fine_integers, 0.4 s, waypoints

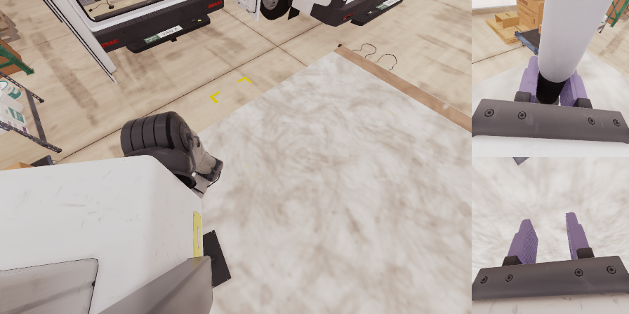R 470 -301 1191, -1 0 -100, -71 71 1, 40. L -273 96 888, -97 24 -8, 24 97 0, 29. Base. Camera 168 60 1579, 5 42 -91, 99 -12 0
47010,-30141,119146,12009,-28958,-68,4001,-27287,9635,88803,-1970,-16451,-1860,2941,0,0,0

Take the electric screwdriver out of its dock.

47022,-30168,119177,12035,-28963,-48,4001,-27278,9654,89207,-2004,-16443,-1819,89,-3,24,5
